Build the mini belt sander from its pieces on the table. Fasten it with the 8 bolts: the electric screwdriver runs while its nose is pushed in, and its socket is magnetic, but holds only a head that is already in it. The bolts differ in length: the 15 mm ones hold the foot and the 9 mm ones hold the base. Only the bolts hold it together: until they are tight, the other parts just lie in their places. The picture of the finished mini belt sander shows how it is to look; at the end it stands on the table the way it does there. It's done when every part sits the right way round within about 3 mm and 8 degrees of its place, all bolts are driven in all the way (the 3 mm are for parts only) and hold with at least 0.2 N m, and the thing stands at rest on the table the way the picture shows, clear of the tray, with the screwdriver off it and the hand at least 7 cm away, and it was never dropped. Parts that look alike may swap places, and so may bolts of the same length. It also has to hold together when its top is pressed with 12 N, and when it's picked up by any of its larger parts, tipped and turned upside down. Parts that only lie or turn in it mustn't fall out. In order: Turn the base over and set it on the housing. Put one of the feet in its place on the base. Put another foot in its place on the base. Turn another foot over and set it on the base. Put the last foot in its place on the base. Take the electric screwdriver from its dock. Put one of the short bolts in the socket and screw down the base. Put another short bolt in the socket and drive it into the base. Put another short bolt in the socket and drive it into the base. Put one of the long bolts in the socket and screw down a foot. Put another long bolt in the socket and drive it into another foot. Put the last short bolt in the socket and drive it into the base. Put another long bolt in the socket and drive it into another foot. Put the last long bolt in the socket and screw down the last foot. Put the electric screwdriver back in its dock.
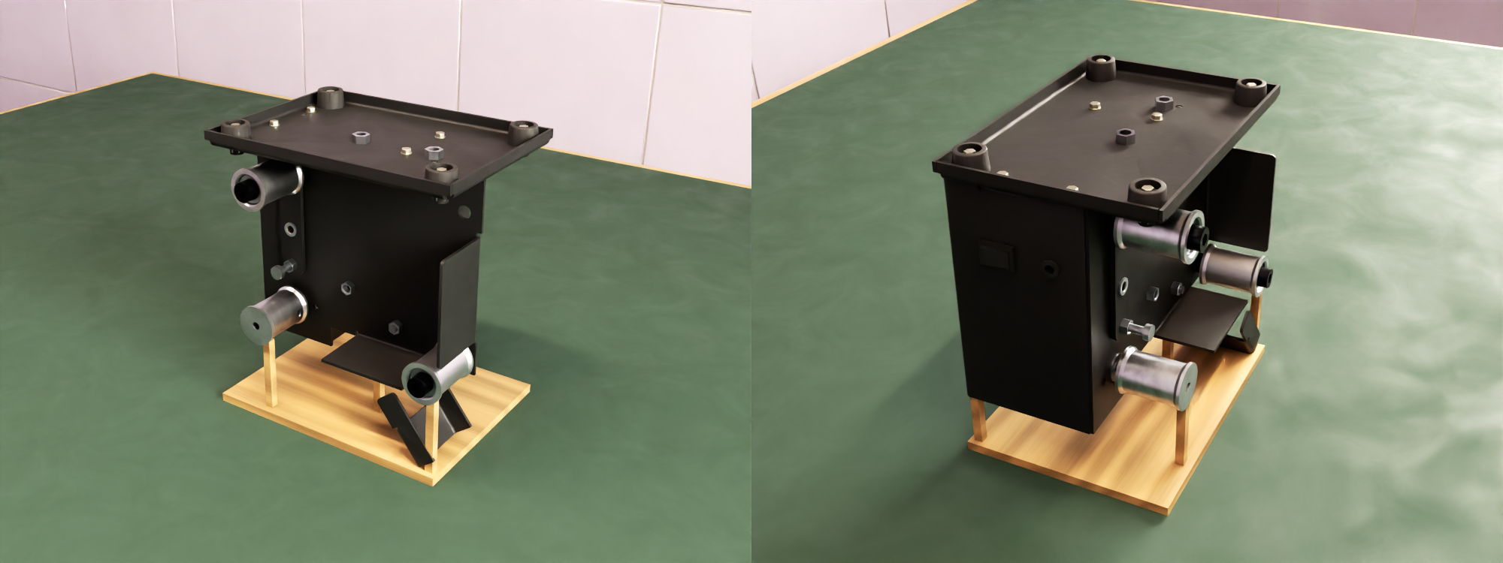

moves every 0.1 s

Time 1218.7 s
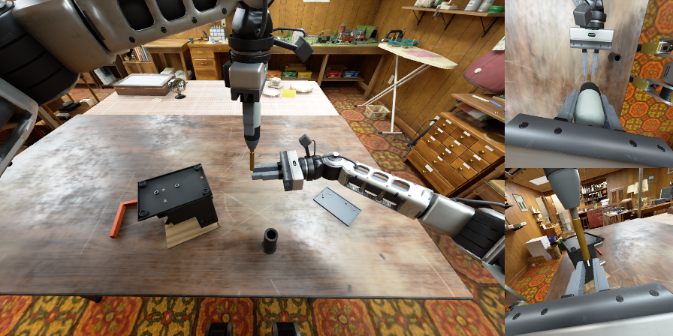C546 R499588329401512499499500600015e601569276 L499551329500600500483500401037e434511302 E500546

R501500500
R506501500
R512502500499500500500 L499498500
R522503500495501498500 L495496500
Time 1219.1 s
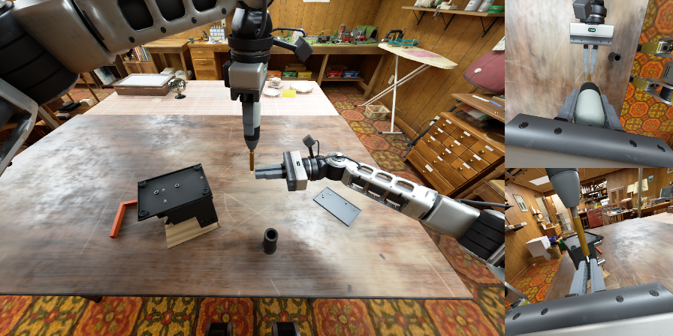C546 R503588329401513499500502600008e602569275 L498551329500600500483500401037e434511302 E500546

R530505501490504495500 L489492499500498500500
R537507505480508491500e523476493 L480488497501490500500
R541509509471511488503 L471485494503479499500e471489490
R542510511466514487500 L462485488504470498500
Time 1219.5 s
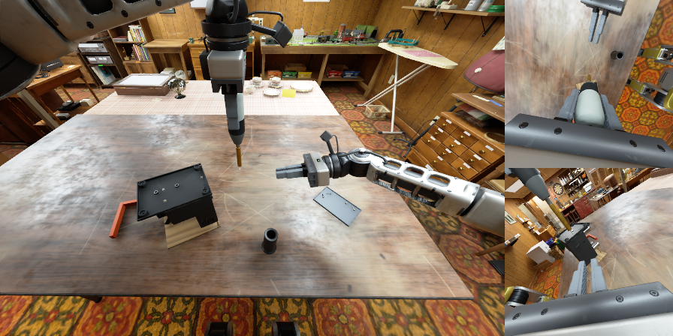C546 R519591332404528505515534593011e611560272 L488546327500600503505503400037e426509300 E500546

R539511511465517486500 L455486482504464497500
R536512512465520486500 L453489479504462496500
R534513512466522487500 L452492477503462495500
R533514511467524487500 L453495475501463494500
